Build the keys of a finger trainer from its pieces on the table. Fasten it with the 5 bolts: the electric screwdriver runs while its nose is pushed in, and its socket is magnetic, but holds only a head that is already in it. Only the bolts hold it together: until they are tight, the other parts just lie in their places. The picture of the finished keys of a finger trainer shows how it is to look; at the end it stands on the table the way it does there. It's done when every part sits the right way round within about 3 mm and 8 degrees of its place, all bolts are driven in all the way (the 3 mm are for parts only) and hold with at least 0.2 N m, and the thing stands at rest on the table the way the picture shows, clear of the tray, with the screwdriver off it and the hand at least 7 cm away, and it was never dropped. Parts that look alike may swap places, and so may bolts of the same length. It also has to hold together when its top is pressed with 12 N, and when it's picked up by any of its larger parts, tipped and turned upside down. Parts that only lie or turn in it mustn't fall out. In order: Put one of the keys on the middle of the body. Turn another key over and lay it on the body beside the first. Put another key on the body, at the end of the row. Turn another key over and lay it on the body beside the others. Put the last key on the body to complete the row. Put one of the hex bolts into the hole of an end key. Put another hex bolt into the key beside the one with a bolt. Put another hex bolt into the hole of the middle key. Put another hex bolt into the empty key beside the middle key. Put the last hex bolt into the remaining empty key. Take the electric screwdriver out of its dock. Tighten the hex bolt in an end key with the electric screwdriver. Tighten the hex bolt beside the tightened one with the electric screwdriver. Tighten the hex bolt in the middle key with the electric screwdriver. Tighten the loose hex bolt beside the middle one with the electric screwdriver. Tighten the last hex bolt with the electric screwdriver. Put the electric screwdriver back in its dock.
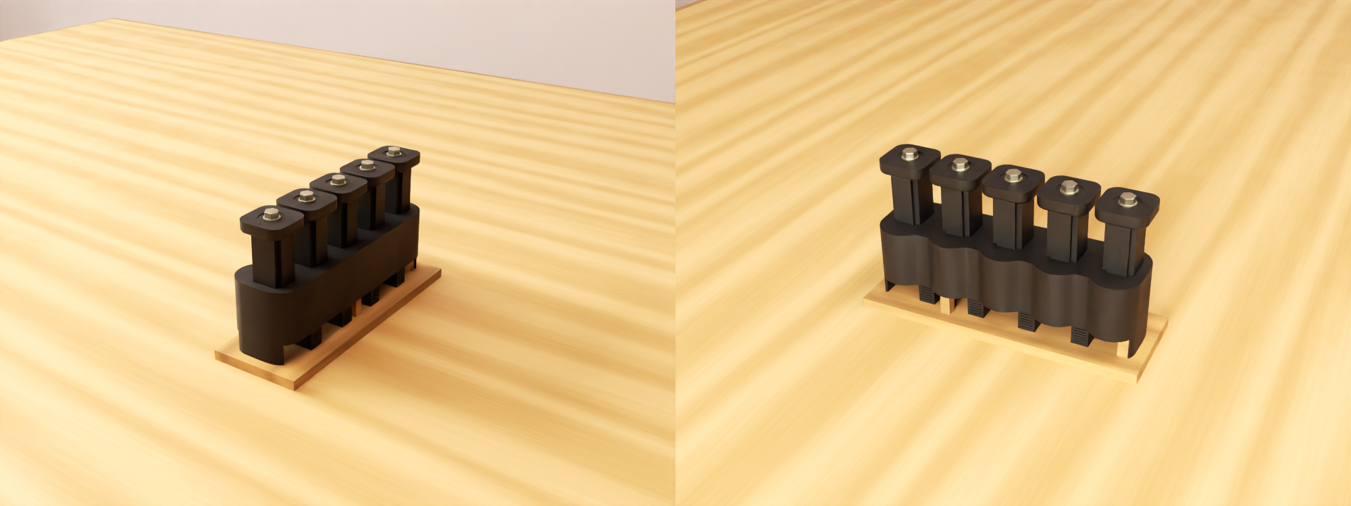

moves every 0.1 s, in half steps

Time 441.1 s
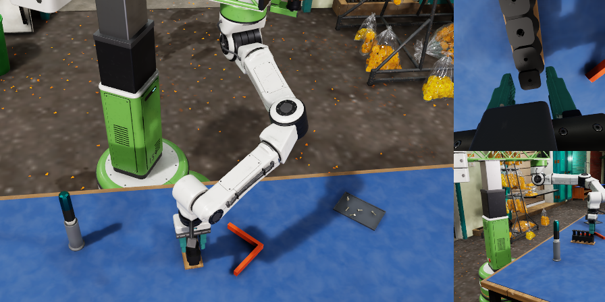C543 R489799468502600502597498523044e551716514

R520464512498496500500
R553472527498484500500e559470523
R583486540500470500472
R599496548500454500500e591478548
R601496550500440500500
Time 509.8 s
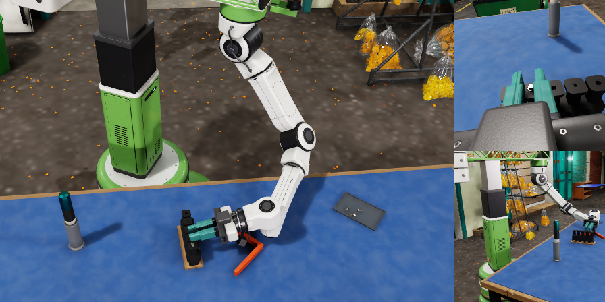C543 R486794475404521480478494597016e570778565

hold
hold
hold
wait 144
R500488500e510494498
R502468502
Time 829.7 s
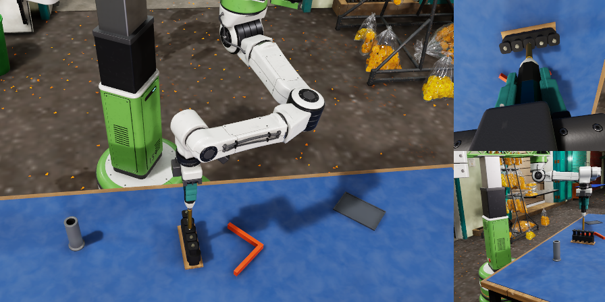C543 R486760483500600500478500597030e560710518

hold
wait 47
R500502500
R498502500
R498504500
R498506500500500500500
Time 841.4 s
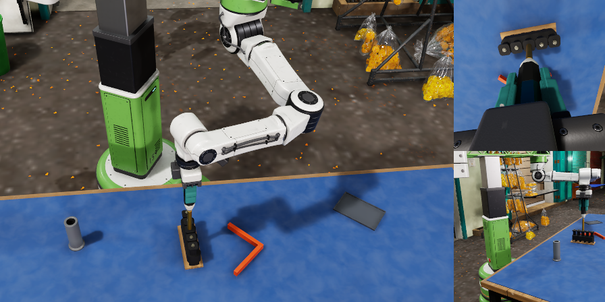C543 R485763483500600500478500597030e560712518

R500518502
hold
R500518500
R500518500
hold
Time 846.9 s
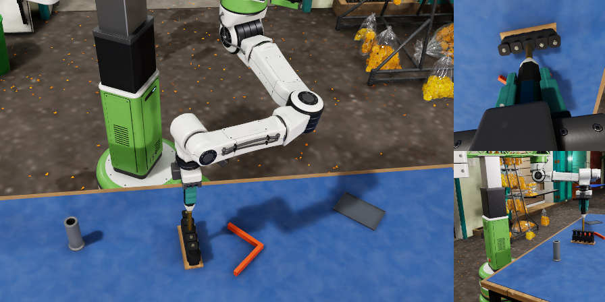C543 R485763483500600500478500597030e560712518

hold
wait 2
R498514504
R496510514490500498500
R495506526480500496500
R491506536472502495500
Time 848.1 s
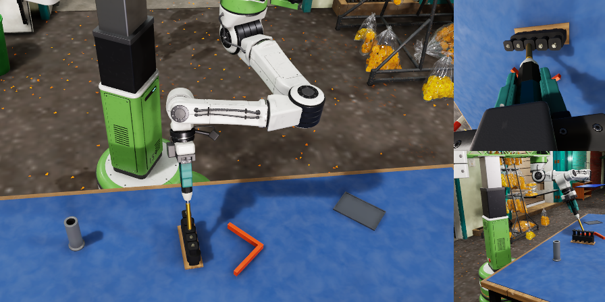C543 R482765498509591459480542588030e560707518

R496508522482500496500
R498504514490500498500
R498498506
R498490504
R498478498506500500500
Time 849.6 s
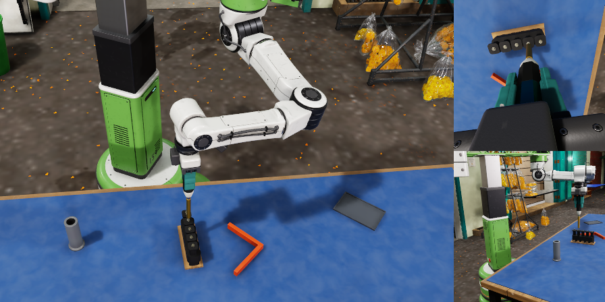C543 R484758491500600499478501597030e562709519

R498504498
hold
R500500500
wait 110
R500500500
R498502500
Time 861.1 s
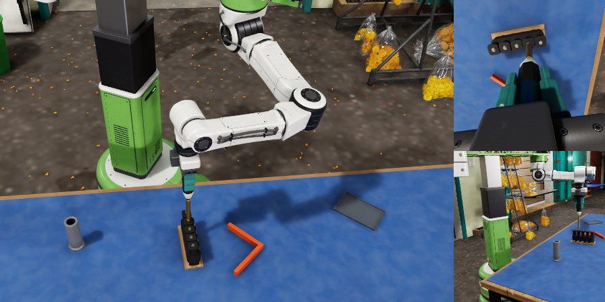C543 R484759491500600500478500597030e561710519

R500502500
R500502500
hold
R498500500
hold
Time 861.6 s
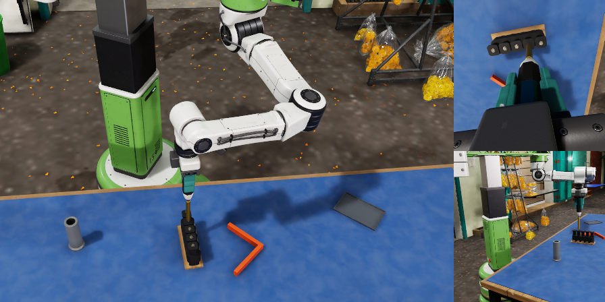C543 R484760491500600500478500597030e561711519

R500500500
hold
R500498500502500498500
hold
hold
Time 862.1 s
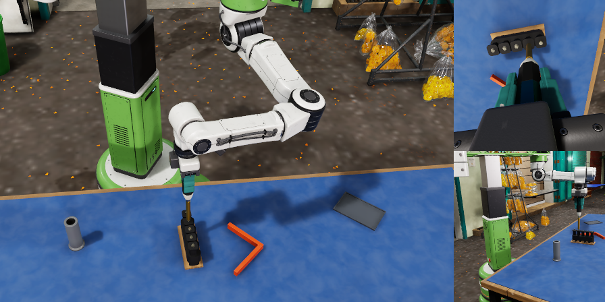C543 R484760491500600500478500597030e561711519

hold
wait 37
R500500500
R498502500
R498504500
R500506500
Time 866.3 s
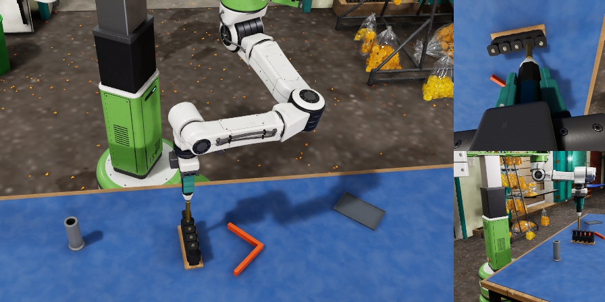C543 R484760490500600500478500597030e560711519

R500506500
R502506500
R500506500
hold
R500506502
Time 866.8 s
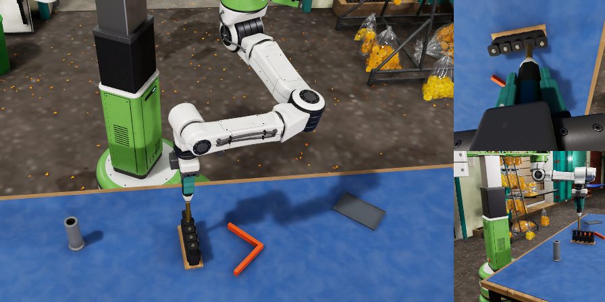C543 R484761490500600500478500597030e561711519

hold
hold
R500502500500500500500
hold
hold
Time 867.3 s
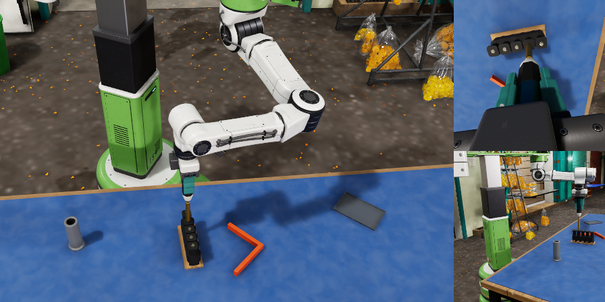C543 R484761490500600500478500597030e561711519

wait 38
R500504502
R500508502
R500510502
R500510500
hold
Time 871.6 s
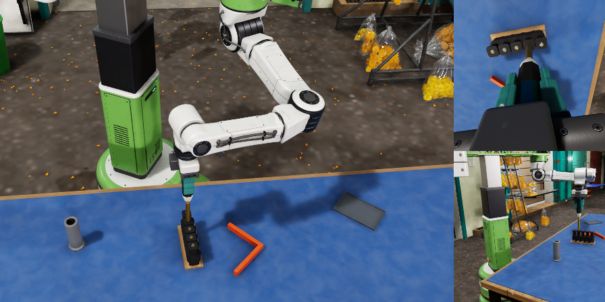C543 R484762490500600500478500597030e561712519

R500508500
hold
R500508502
R498510502
hold
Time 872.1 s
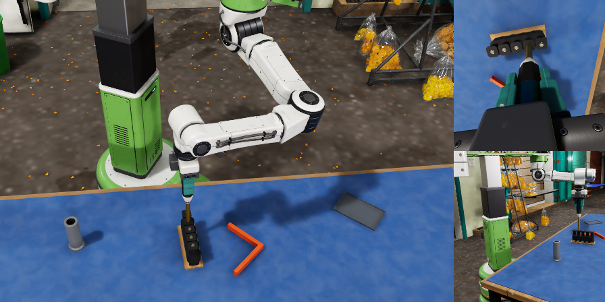C543 R484762491500600500478500597030e561712519

R500510500
R500510500
R500512500
hold
R500514500
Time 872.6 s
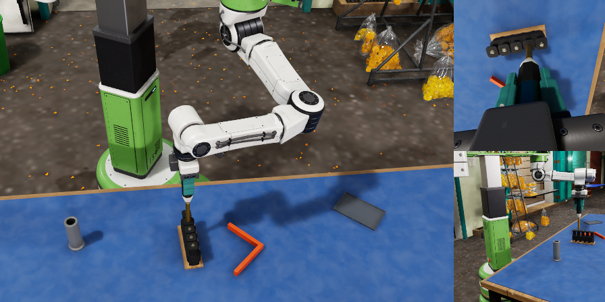C543 R484762490500600500478500597030e560712519

hold
R498514500
R498514502
R498516502
R500516502
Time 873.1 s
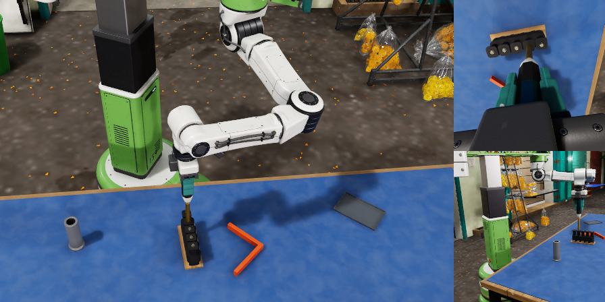C543 R483763490501600500478500597030e560712519

hold
hold
R500516500
hold
R500516500
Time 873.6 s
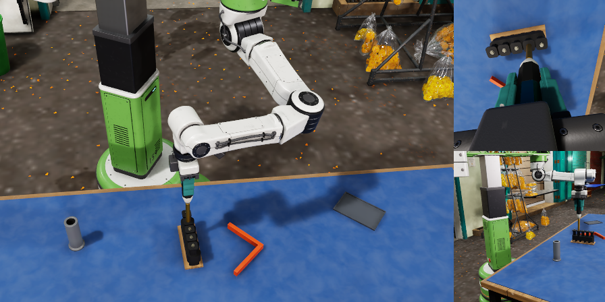C543 R484763490501600500478500597030e560713519

hold
hold
hold
hold
hold
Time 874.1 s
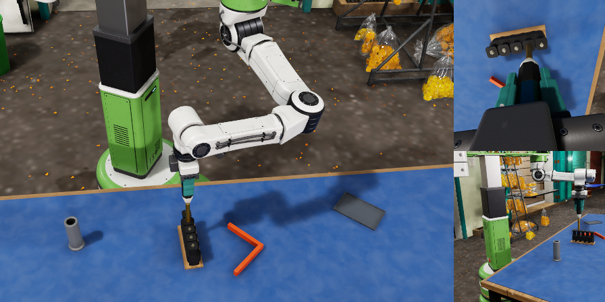C543 R484763490500600500477500597030e560713519

hold
hold
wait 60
R502512492508500504500
R506508480518500506500
R505508470528500505500
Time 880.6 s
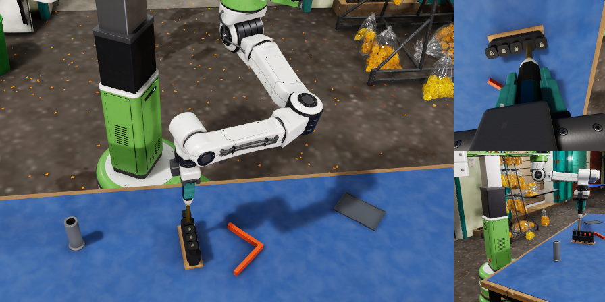C543 R484763488499600506478494597030e560714518

R505508462532500507500
R507510458536500509500
R509514456538500509500
R507514462534500509500e452502483
R505514468530500507500e454490483
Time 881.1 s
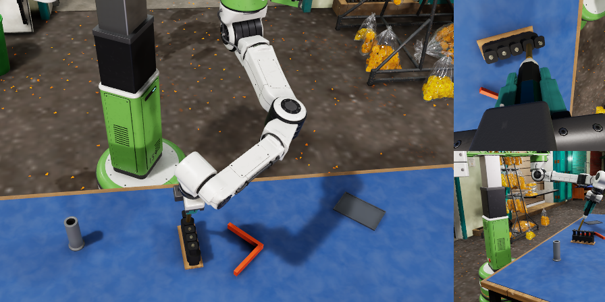C543 R486765476492592539480460589030e548715514

R506508478522498506500
R504504484514498504500
R502496492506500504500
R500492496
R498482504498500500500
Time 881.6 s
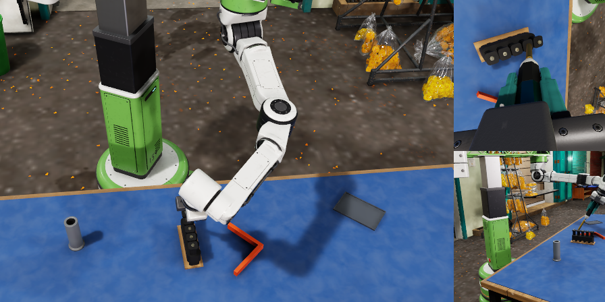C543 R487765473490588547481452585030e542715512

R498476512494500498500
R496472522486500496500
R495474534480500494500e548478513
R491476546474500495500
R491478552472500495500
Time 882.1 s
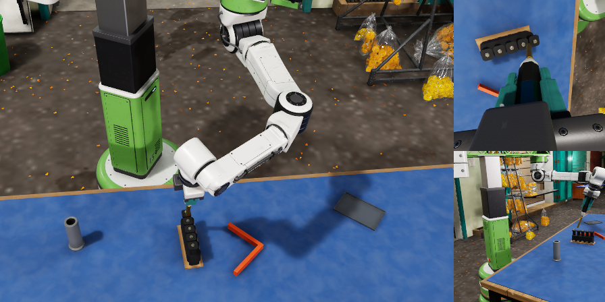C543 R486759481493594533479466592030e552710515

R487484556470500495500
R485488558468500495500
R485494556472500495500
R489498548476500495500
R493502536482500494500
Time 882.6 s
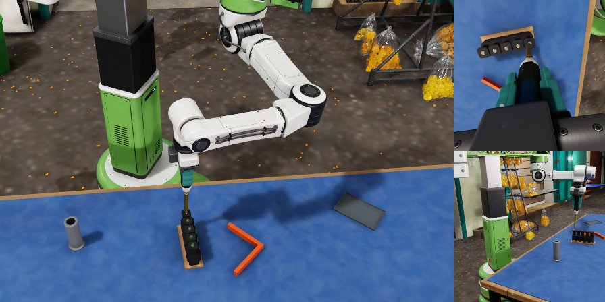C543 R483757495498600507478493597030e561707518

R495502526486500496500
R496502514
R498502504e502494500
R500502500
hold
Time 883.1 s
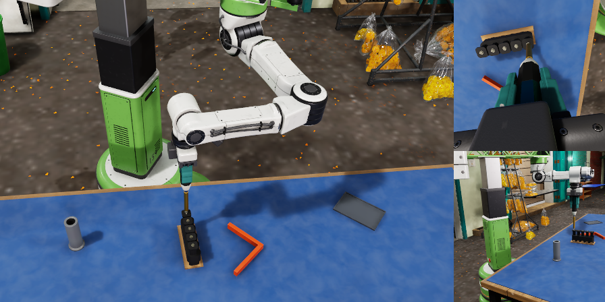C543 R482759498500600501478499598030e562705519

hold
hold
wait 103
R500498500
R500502500
R500504500498500500500
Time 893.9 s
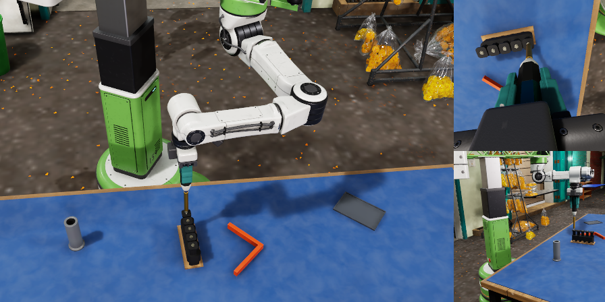C543 R482759498500600500478500598030e562705519

R500502498
R500500498
R502502500
hold
R500502500
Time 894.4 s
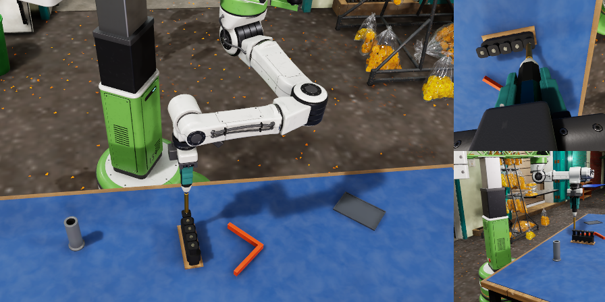C543 R482760498500600500478500598030e562706519

hold
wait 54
R498502502
hold
R498504502
R498506500
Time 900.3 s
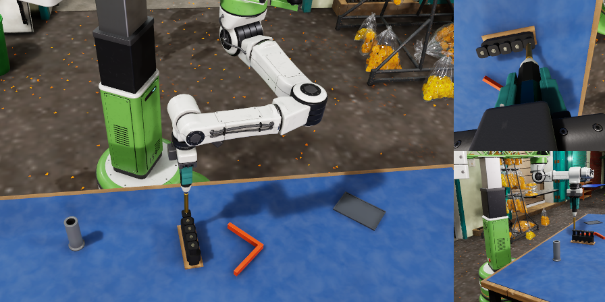C543 R482760498500600499478501598030e562706519

R498508500
hold
R500506500
hold
hold
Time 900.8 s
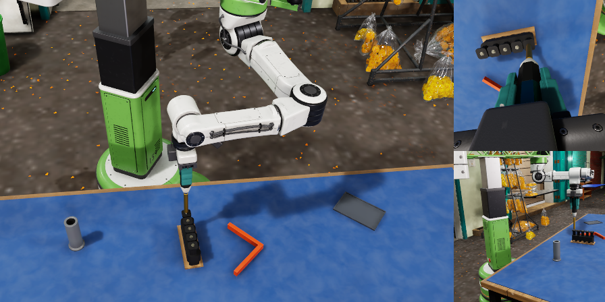C543 R482761498500600500478500598030e562707519

hold
hold
hold
hold
hold
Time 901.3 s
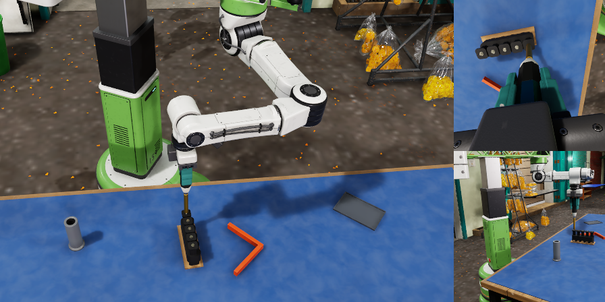C543 R482761498500600500478500598030e562707519

hold
hold
hold
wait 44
R500504500
R500508500
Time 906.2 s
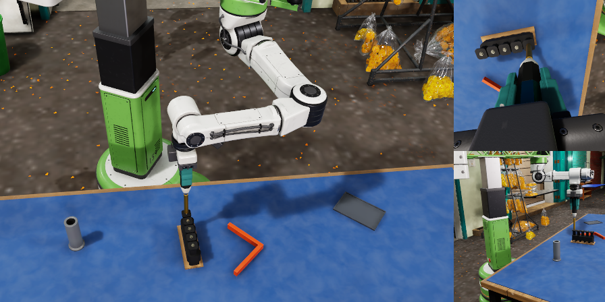C543 R482761498500600500478500598030e562707519

R500510500
hold
hold
hold
R500506500
